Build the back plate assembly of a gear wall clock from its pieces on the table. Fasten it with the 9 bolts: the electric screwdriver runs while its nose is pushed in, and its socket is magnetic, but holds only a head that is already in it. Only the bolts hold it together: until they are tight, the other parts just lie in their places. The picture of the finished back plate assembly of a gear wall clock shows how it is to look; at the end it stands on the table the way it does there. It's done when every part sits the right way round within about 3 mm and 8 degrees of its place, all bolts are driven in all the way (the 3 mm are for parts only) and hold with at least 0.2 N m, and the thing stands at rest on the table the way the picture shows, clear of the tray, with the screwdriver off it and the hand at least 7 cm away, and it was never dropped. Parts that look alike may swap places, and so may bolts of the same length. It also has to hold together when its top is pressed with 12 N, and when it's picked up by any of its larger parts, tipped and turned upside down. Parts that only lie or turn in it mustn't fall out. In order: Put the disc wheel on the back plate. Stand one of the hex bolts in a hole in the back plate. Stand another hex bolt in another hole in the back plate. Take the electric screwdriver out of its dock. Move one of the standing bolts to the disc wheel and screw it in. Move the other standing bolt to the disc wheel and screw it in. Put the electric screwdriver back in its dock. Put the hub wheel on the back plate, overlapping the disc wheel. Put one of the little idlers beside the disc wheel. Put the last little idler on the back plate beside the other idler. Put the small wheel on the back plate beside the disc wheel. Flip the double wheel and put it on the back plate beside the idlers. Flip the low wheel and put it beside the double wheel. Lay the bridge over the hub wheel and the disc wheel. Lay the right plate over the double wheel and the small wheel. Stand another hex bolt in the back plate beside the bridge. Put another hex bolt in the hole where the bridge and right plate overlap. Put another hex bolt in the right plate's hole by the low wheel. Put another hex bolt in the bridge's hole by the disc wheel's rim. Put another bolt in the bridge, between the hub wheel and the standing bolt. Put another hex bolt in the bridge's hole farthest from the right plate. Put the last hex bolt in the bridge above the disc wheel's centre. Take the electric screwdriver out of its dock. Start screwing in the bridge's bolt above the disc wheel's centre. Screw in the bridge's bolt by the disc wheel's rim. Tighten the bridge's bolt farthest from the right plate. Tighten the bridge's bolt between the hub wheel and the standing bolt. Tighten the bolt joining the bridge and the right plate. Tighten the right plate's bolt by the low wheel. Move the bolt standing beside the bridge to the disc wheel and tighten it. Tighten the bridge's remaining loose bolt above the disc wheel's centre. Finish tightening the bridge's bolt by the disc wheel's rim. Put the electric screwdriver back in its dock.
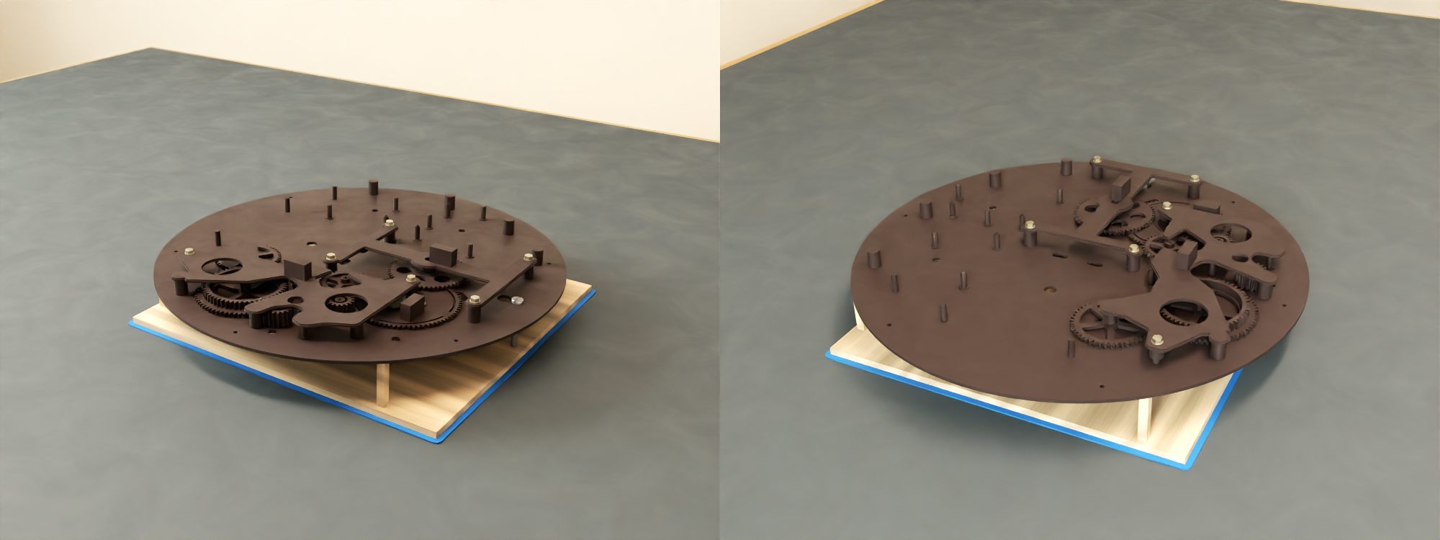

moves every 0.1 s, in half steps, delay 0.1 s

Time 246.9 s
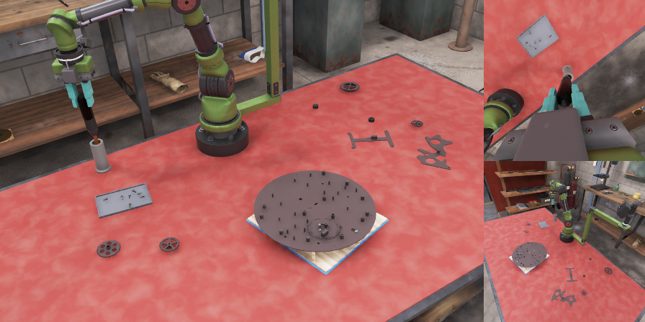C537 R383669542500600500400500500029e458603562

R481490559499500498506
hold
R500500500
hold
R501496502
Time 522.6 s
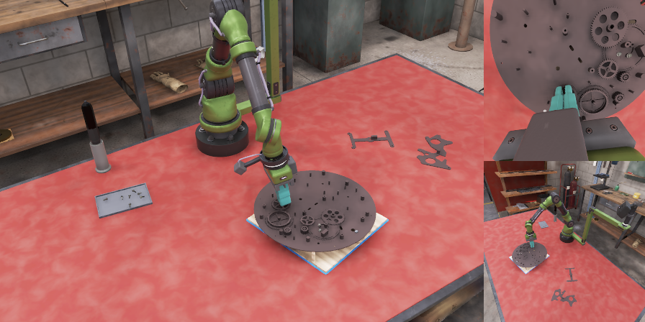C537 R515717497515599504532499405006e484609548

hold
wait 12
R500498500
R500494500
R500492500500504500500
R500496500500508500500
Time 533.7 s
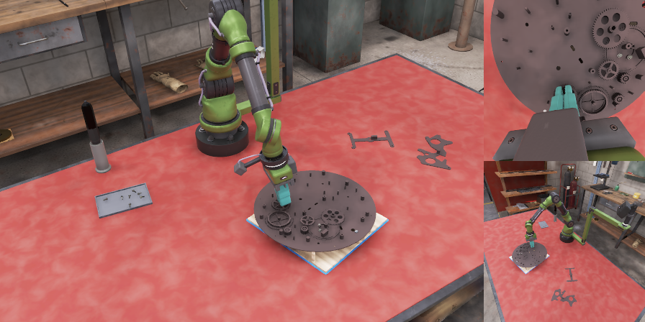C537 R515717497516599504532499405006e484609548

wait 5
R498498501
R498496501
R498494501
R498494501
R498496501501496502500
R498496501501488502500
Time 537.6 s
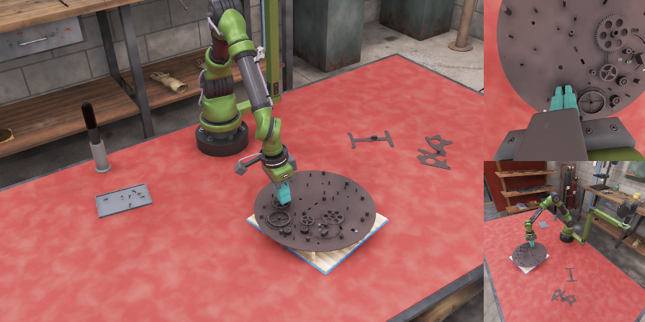C537 R515716497516599505539499408006e483609549

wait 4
R498502501
R498506501
R498508501
R500506500
R500504500
R500504500
hold
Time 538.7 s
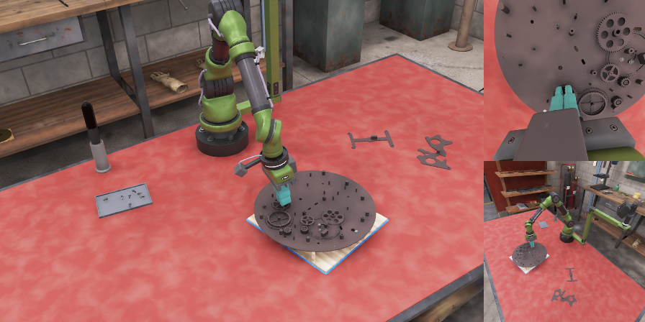C537 R515717497515599505539499408006e483610548

R500502500
R500502500
R500502500
hold
hold
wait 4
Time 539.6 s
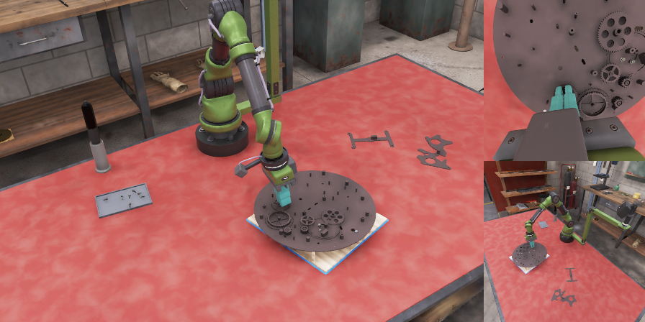C537 R515718497515599505539499408006e484610548

hold
hold
hold
hold
hold
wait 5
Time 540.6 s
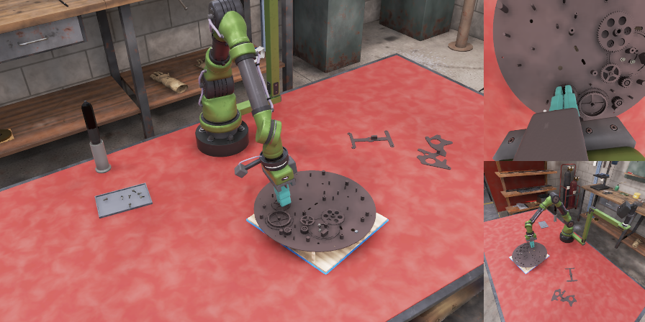C537 R515718497515599505539499408006e484610548

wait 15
R500502500500500500514
R500502500500500500507
hold
hold
hold
hold
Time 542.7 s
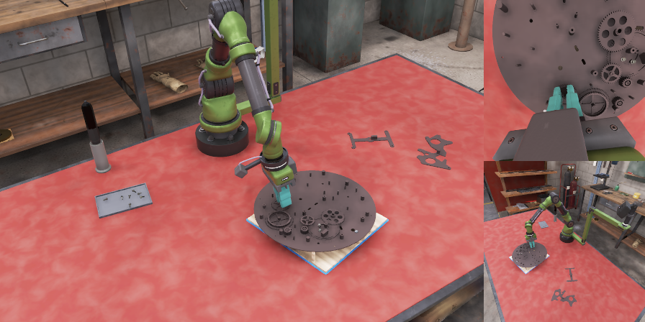C537 R515718497515599505539499408013e484610548

hold
hold
hold
hold
hold
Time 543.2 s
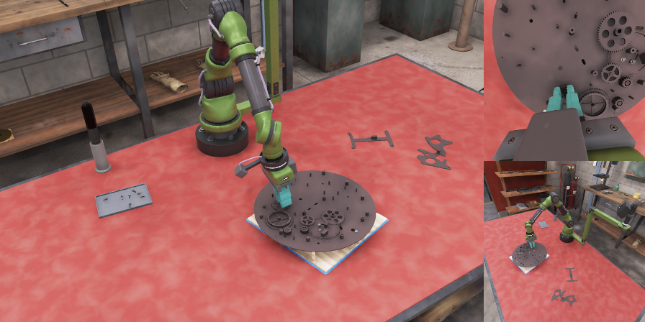C537 R515718497515599505539499408013e484610548

hold
hold
hold
hold
hold
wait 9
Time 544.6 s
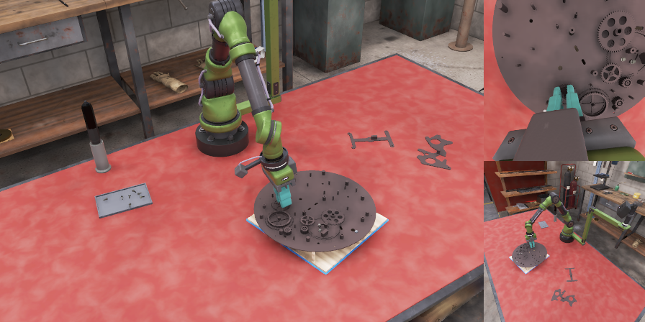C537 R515718497515599505539499408013e484610548

hold
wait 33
R500498500
R500492500
R501480502500500500508
R505464508
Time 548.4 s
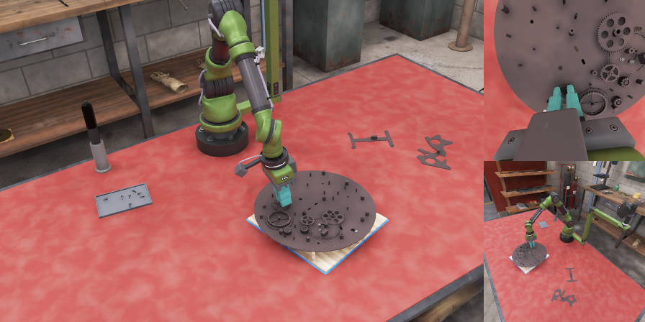C537 R515716497515599505539499408013e483609549

R512456519501502502500
R527464532501504502500
R543478546499506503500
R555492562498508504500
R563500571498510504500
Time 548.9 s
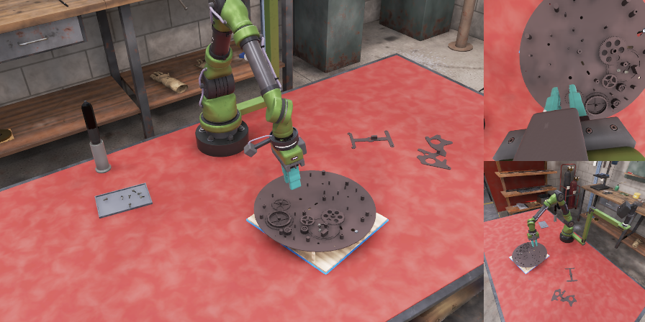C537 R526708510513599503533499406021e484605558

R568502575500510504500
R571500576500510504500
R570498579499510503500
R570498581499510503500
R567498581500510504500
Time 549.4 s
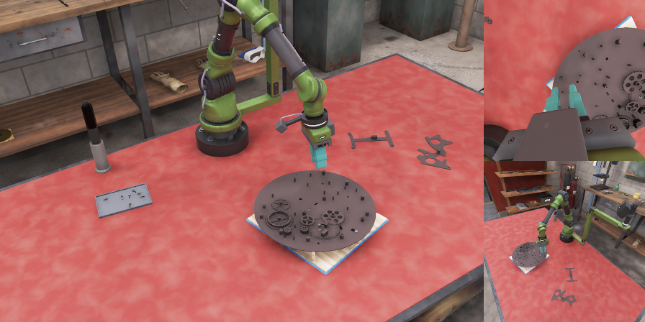C537 R544708529510599502525499403021e490603566

R566498579500510504500
R566502579499510503500e536506524
R568504578499510503500
R567504574499510503500
R565504573500510504500
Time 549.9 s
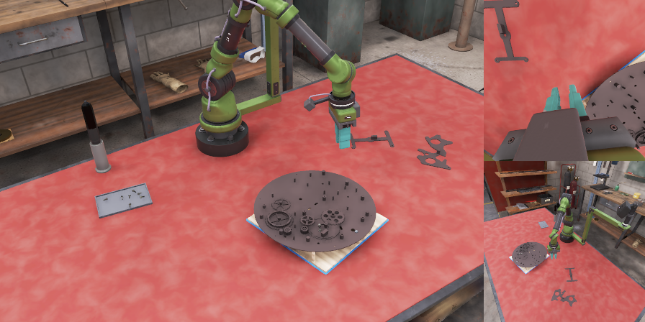C537 R563709550507600500516499401021e500605572

R565500577500508504500
R566500579499508503500
R566502579499510503500
R565508577500510504500
R560522573500508504500
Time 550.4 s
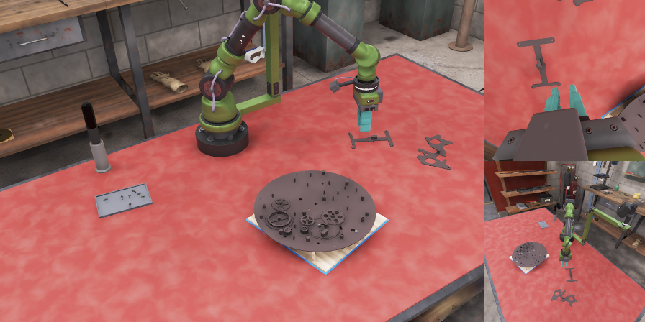C537 R581709572502600500507500400021e513612578

R552536564499508503500
R538548545500506500500
R525548525500504500500
R514534510
R505520504
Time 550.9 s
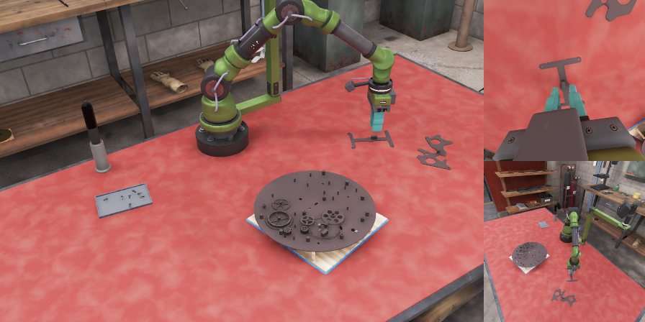C537 R590720582500600499502499400021e525621582

hold
hold
hold
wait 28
R502506499
R501516497
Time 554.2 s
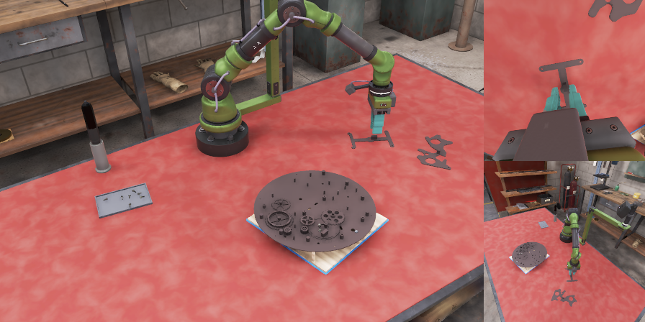C537 R590721583500600500502500400021e525621582

R501524497
R499528498
R500524500
R500518500
R501508502
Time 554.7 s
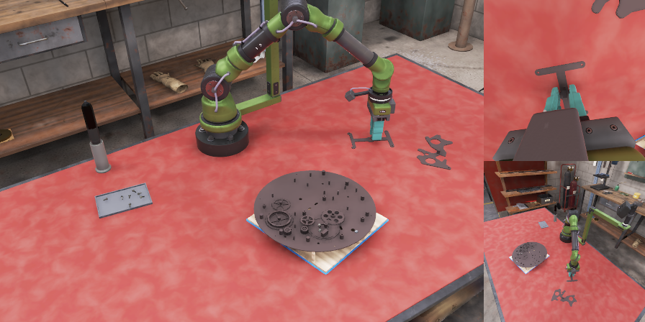C537 R590728582500600500502500400021e528624581

hold
R500500500
hold
hold
R500500500502500499479
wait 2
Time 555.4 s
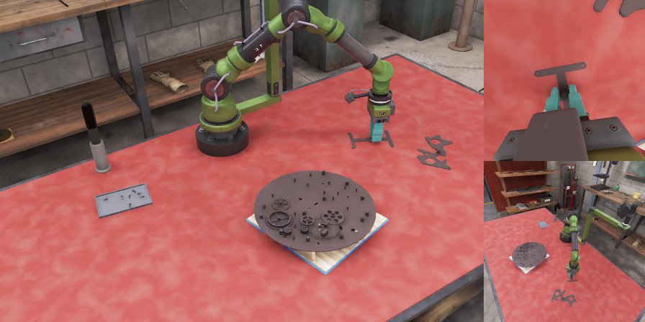C537 R590728582501600500502500400021e528624581

hold
hold
hold
hold
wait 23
R500494500
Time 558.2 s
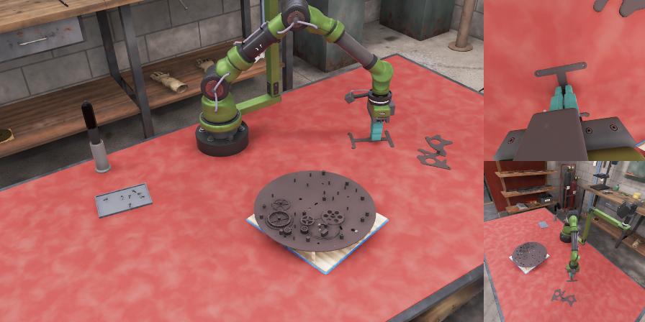C537 R590728582501600500502500400007e528624581

R500484500
R496468490500502500500
R491452478500506500500
R482440457500510500500
R476434435500514500500
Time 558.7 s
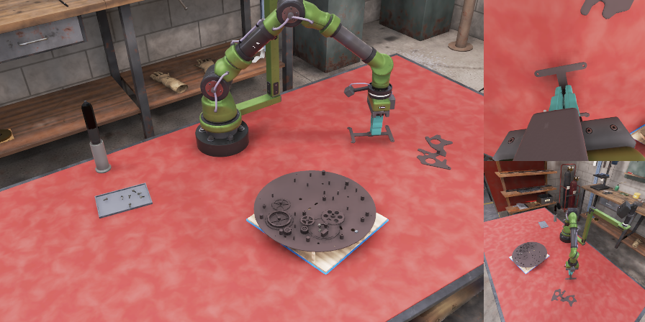C537 R588718577501600500498500400007e522619579

R467444417498518501500
R460460407498522501500
R458478403500522500500
R459492401500522500500
R459498401499522503500
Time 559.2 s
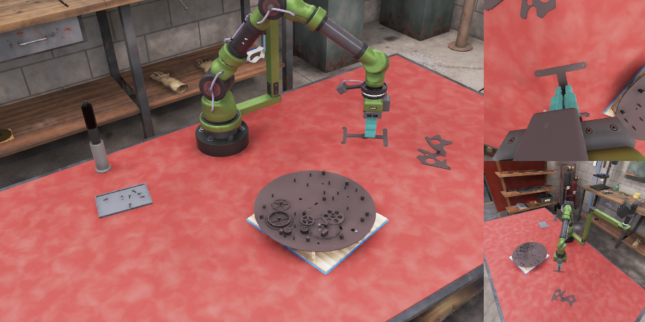C537 R578709552501600500479500402007e512612572

R460496402500522500500
R461496404500524500500
R459498405500524500500
R458500403498522501500
R459500401498522501500
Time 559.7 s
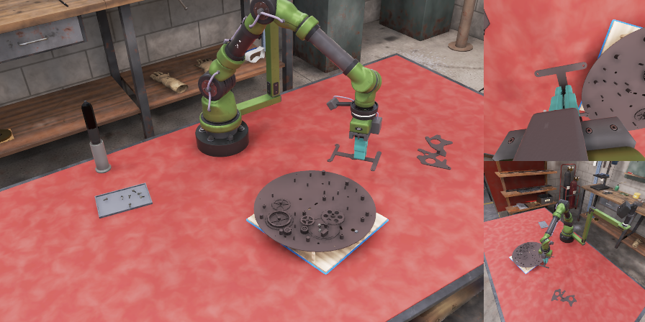C537 R566708525501600500458500409007e509613563

R459502401498522501500
R457504404500522500500
R457502404499522498500
R458502403499522498500
R461500404498522501500
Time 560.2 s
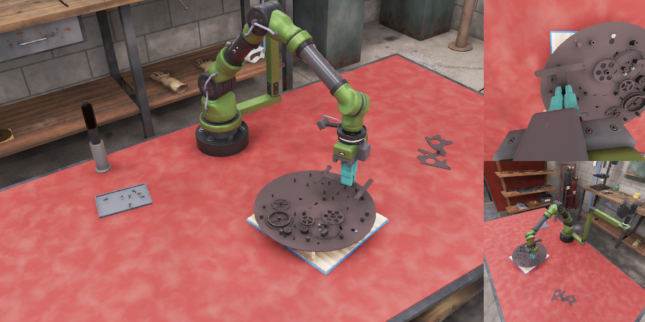C537 R554709499501600499440500420007e508617552

R464502409498522501500
R472512425499518498500
R479524444499512498500
R489524467500506500500
R496520486
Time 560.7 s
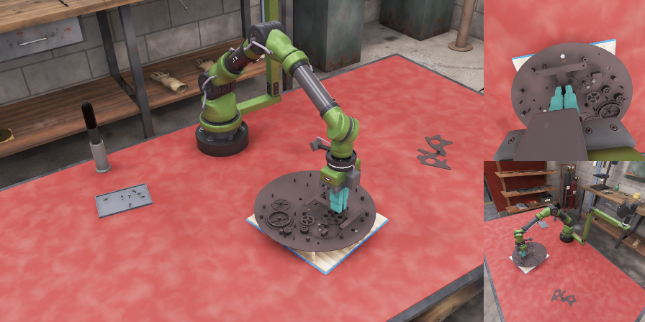C537 R547713480500600499429500430007e508625541

R500512496498502501500
hold
hold
hold
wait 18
R502502499502500499500
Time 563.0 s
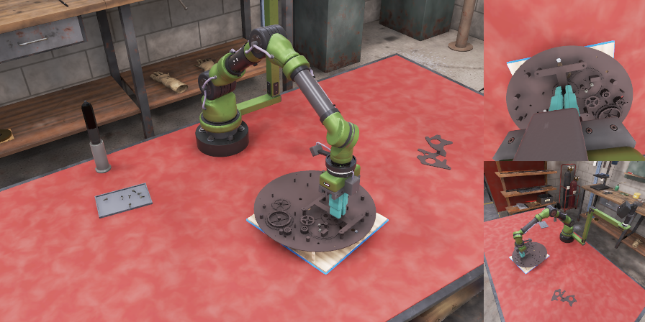C537 R547714480500600498428499430007e508626541

R502504499503500498500
R501506497
R501504497
hold
hold
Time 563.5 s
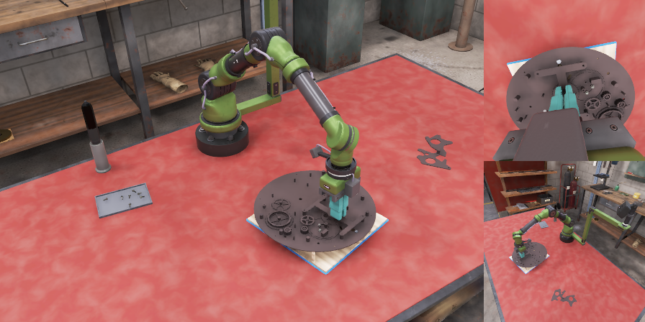C537 R547715480501600500428501430007e508627540

hold
hold
R500502500
R498504501
R499504503
hold
R500502500
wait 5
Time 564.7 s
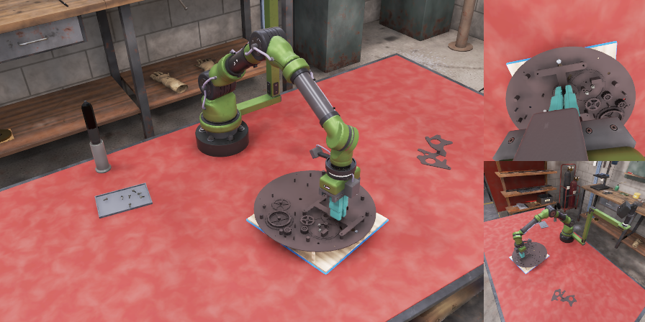C537 R547715480501600500428500430007e508627540

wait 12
R500502500502500499515
R500502500502500499507
R500502500500500500500
hold
hold
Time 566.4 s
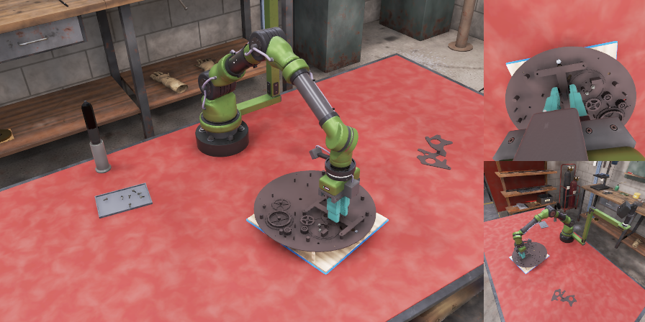C537 R547716480501600500428501430013e508627540

hold
hold
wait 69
R500496500
R501490502
R504478502500500500517
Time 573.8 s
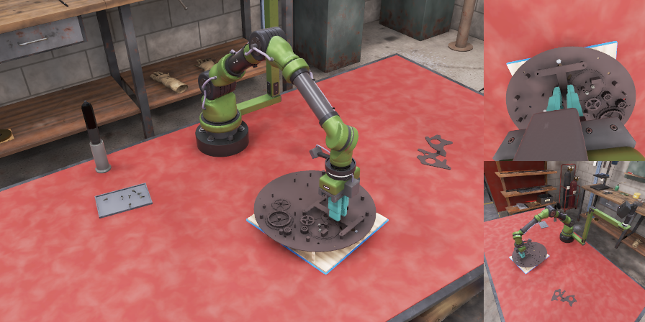C537 R547714480501600500428501430014e508627540

R509468506
R521470518499498498500
R537484533495494496500e512484530
R556496552494492494500
R571498564494492494500
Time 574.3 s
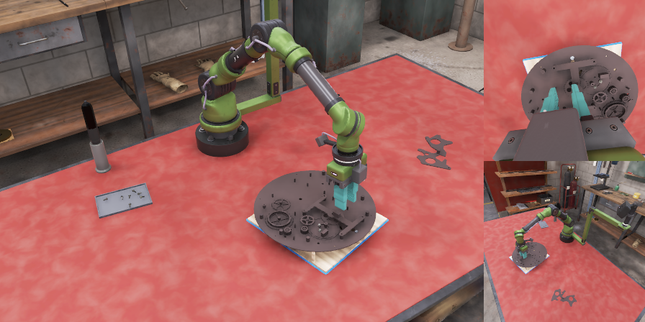C537 R556709487504600497431501428031e510623546

R576500573493492493500
R577504574493490493500
R576504573493490493500
R573502572494492490500
R573498572494492490500
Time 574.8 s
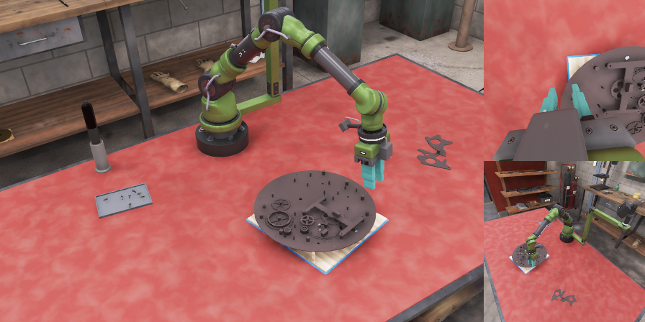C537 R577709507512599491437501422031e515620557

R578496572493490493500
R579498573493490493500
R578500572494490490500
R578500572494490490500
R581498572495490492500
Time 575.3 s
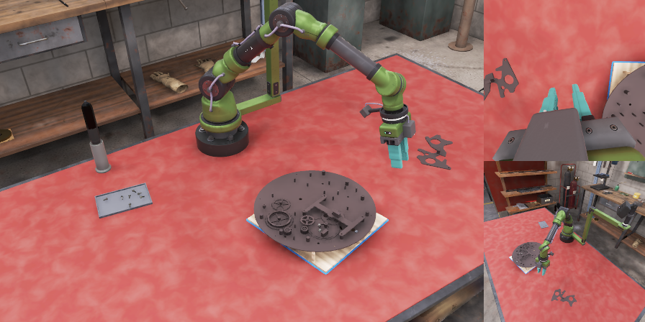C537 R598709527521597486445500417031e523622566

R581498572495490492500
R581500572494490490500
R579500573495492489500
R574498574495492489500
R571506571494490490500
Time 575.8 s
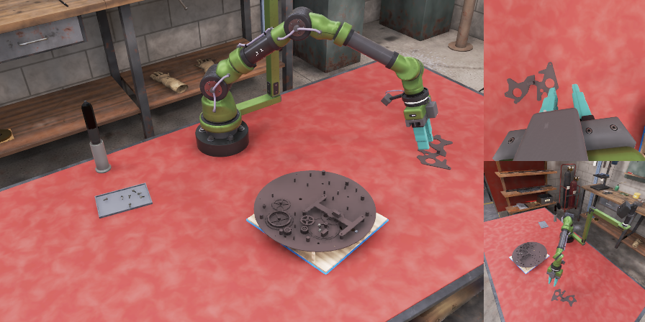C537 R620709547531594484452500412031e532630576

R570522567495490492500
R559536557497492492500
R544542543499494494500
R526540526499496494500
R514530510
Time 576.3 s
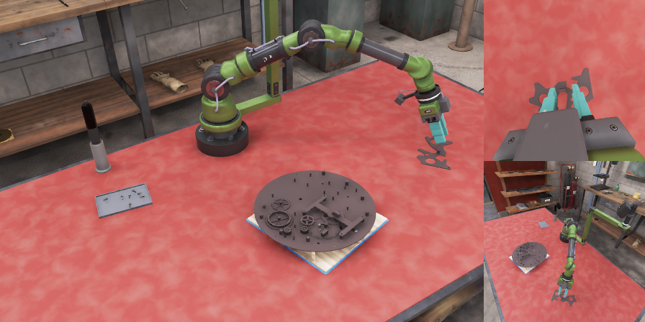C537 R634717560537591483458500409031e539642582

R505518504
hold
R500502500
hold
hold
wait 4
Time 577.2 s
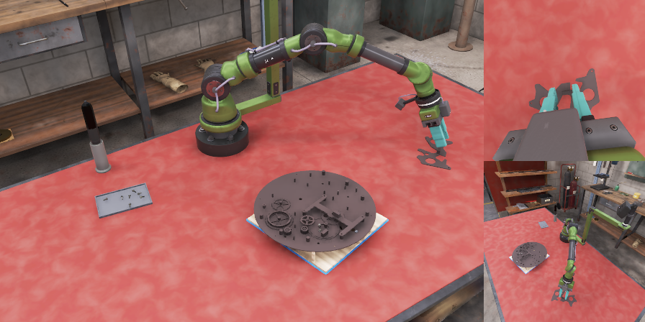C537 R635720561538591483458500409031e540643582

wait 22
R500502500
R502508499
R502518499
R501528497
R501532497
R502526496
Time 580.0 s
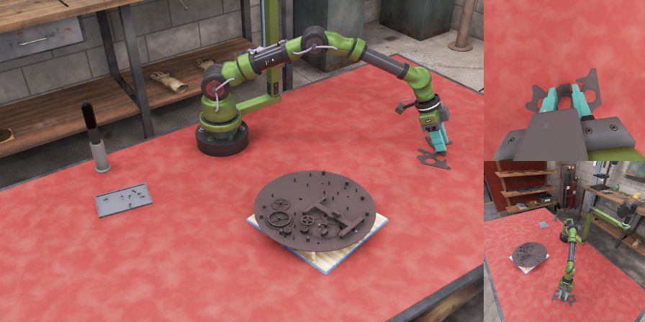C537 R635725560538591483458500409031e541646581

R502516499
R502506499
hold
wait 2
R500500500500500500469
R498502501
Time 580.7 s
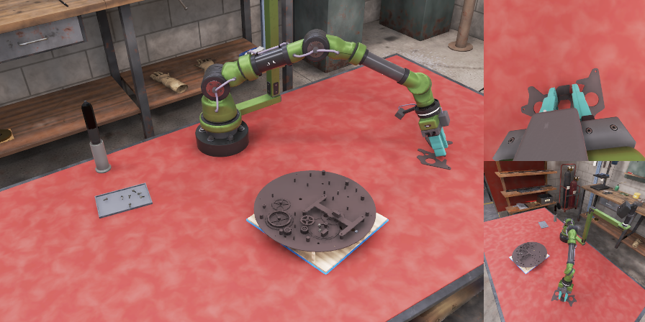C537 R635727560538591483458500409031e542647581

R498502504
hold
hold
hold
hold
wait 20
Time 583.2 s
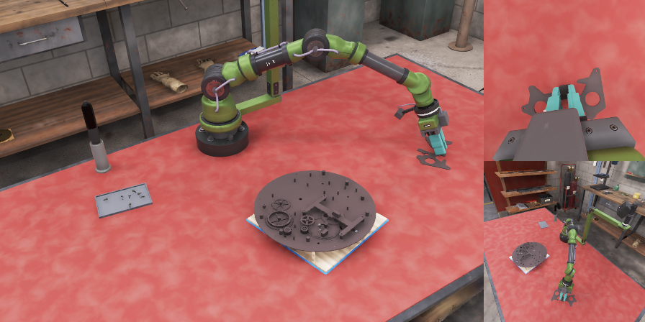C537 R635728561538591483458500409017e542647581

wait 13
R500494500
R501486502
R495470496
R488454489500496500500
R469440477501490502500
R448430466500484500500
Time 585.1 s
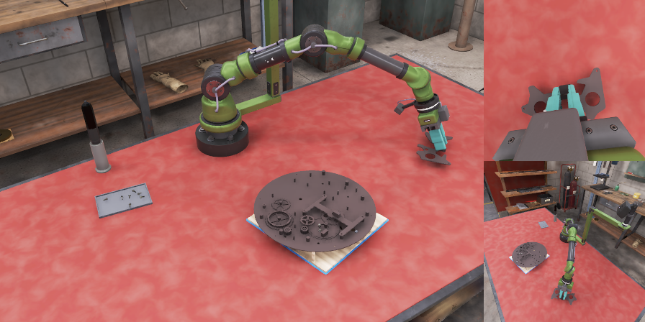C537 R633720559538591484461501408017e538639579

R435428460500480500500
R430430459499478503500
R425434460501478502500
R421438457500476500500
R416452453500474500500
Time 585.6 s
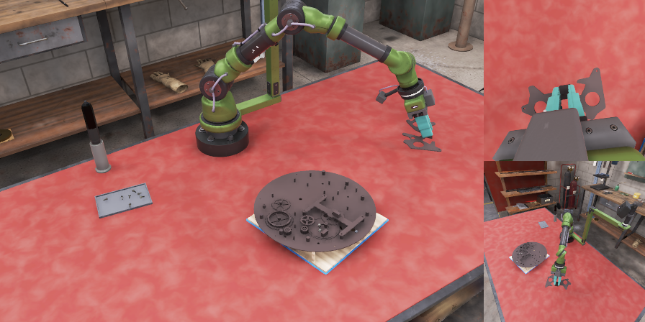C537 R614701548541591491479500402017e519618570

R411466452501474502500
R407480450501474502500
R407490445500474500500
R404494445500474500500
R401494447501474502500
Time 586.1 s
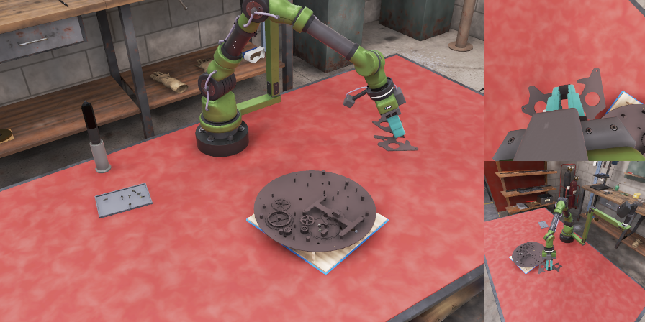C537 R587694533542591502506499400017e499608561

R403498447501472502500e448486485
R409502446503472501500
R414504445502474499500
R415504443500474500500
R417504439498474501500
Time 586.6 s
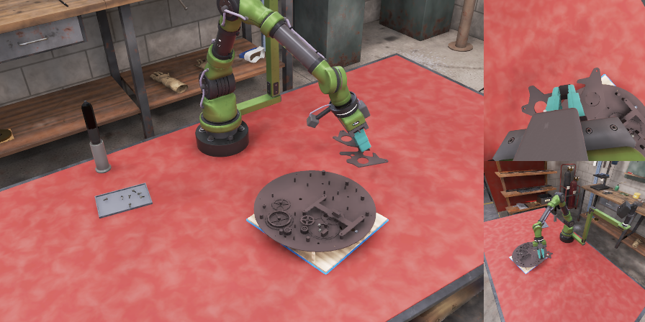C537 R561694518540591513531500405017e486606556

R419504438500472500500
R419504435500472500500
R420506432500474500500
R423512430501474502500
R428520427500474500500
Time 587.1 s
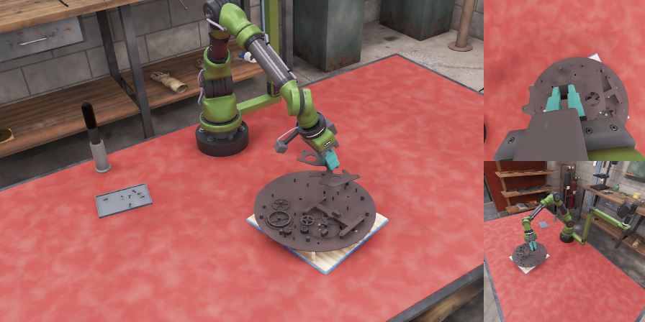C537 R541695502536591522551500414017e479611545

R434538428500474500500
R437556433500476500500
R446564444500480500500
R460562454498486501500
R475548471498492501500
